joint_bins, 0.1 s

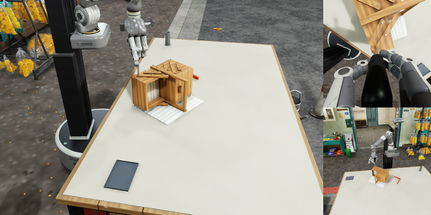R joints 33 24 -29 93 -10 78 -21, 373 -454 305, -1 0 -100, 41 -91 -1, 20, tips 0 -24 175, 30 15 177, 0 19 177, -30 95 176. Torso joints 744. Base. Camera 486 -1762 855, 1 84 -55, 100 -1 0

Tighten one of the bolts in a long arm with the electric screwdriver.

128 128 128 128 128 128 128 8 128 128 128 128 128 128 128 128 128 128 128 128 128 128 128 128
